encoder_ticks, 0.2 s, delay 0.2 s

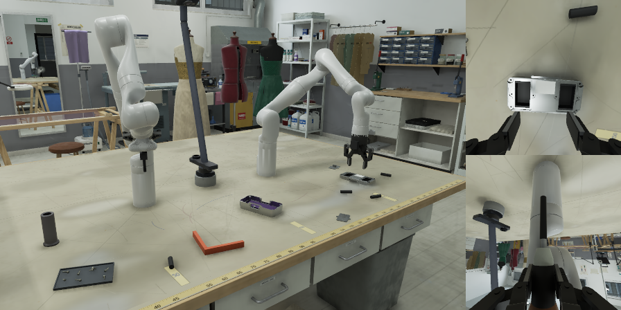R joints -38 27 -23 116 0 104 -10, 148 -357 294, -84 34 -42, -37 -93 -1, 30. L joints -77 50 -60 105 52 58 74, 391 609 88, 0 0 -100, 98 18 0, 68. Camera 1424 -866 599, -78 56 -27, 58 81 0
1616,2350,1788,3368,2048,3230,1929,30,1174,2619,1360,3246,2639,2706,2888,68

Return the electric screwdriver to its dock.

1621,2351,1786,3366,2053,3232,1927,15,1171,2630,1365,3241,2656,2703,2916,68
